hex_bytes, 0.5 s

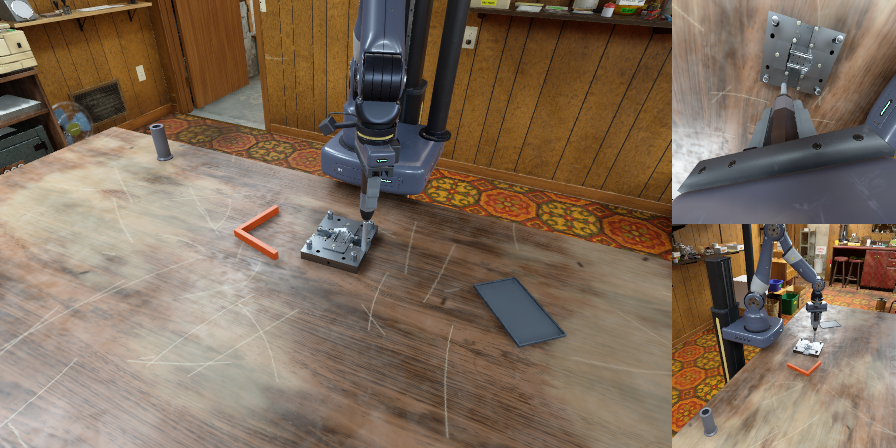R 71 404 629, -2 100 -1, -15 1 99, 29. Base. Camera 1318, 1 60 80, 100 -2 0

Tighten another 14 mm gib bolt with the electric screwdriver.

8017FD80A800800800FFF800800800
